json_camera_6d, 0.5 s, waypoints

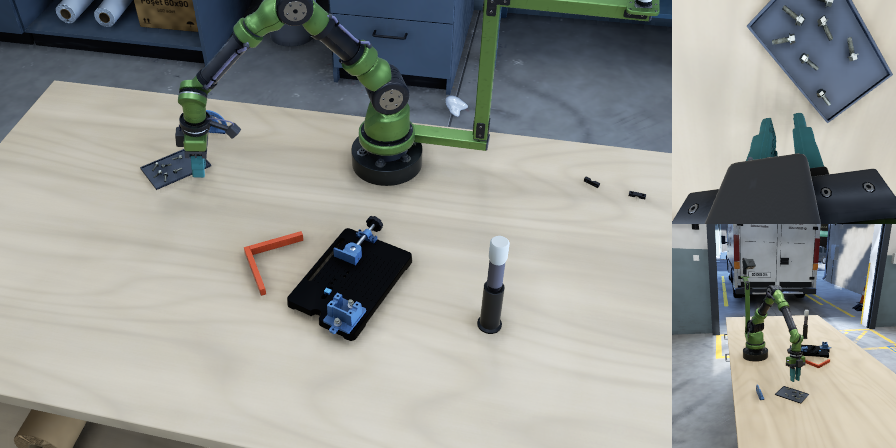R -325 -133 1938, -7 68 73, -5 -73 68, 23. Camera 1287, -5 -71 -70
{"arm": {"position": [-0.325, -0.133, 1.938], "rotation": [-0.996, -0.006, -0.084, -0.053, -0.734, 0.677], "gripper": 0.023}}

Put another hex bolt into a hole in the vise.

{"arm": {"position": [-0.379, -0.188, 2.006], "rotation": [-0.987, 0.126, -0.098, -0.158, -0.685, 0.711], "gripper": 0.023}}
